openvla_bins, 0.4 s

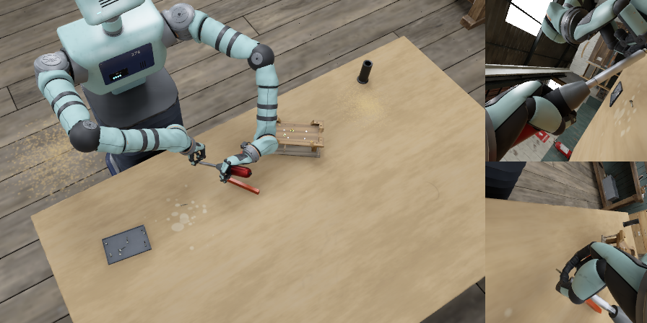R -159 7 1672, 6 78 62, 60 -52 61, 0, tips 15 35 90, 16 46 91, 6 38 53. L -66 62 1579, -47 87 15, 58 17 80, 0, tips 12 -34 102, 18 -39 103, 5 -35 101. Base. Camera 1492, 0 -52 -86

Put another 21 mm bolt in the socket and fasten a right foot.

131 129 126 128 128 128 0 128 128 128 128 128 128 128 128 128 128 128 128 128 128 128 0 128 128 128 128 128 128 128 128 128 128 128 128
